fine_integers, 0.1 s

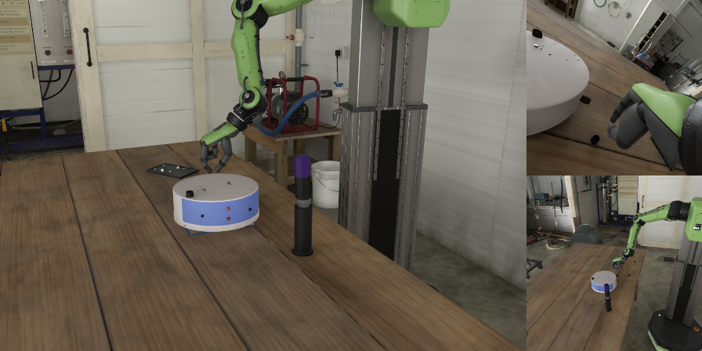R 126 -603 78, 4 -9 -100, 3 -100 9, 0, tips 17 38 117, 17 58 122, 7 45 63, -10 43 55. Base. Camera 1520 -713 508, -94 17 -31, 18 98 -1
12574,-60285,7778,30531,488,543,0,1725,3767,11732,1738,5789,12213,673,4489,6251,-999,4349,5535,0,0,0

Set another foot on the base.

11050,-59978,4753,31039,1039,218,70,1733,3656,11741,1745,5777,12235,675,4494,6240,-997,4358,5530,-4,-1,-2
